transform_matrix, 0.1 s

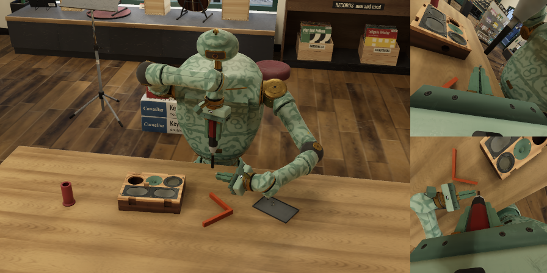R 507 36 268, 1 -1 -100, -35 -94 0, 32. L 508 64 91, -42 -88 -22, -87 31 39, 2. Base. Camera 1923 235 1089, -85 -14 -50, -16 99 1
right matrix: 0.936 -0.351 0.009 0.507 -0.351 -0.936 -0.006 0.036 0.010 0.003 -1.000 0.268; gripper: 0.032
left matrix: 0.275 -0.867 -0.416 0.508 -0.354 0.310 -0.882 0.064 0.894 0.390 -0.222 0.091; gripper: 0.002
base: 0.000 0.000 0.000

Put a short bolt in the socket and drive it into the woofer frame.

right matrix: 0.938 -0.347 0.017 0.504 -0.347 -0.938 -0.005 0.041 0.017 -0.001 -1.000 0.263; gripper: 0.021
left matrix: 0.278 -0.865 -0.417 0.508 -0.353 0.311 -0.882 0.061 0.893 0.393 -0.219 0.095; gripper: 0.003
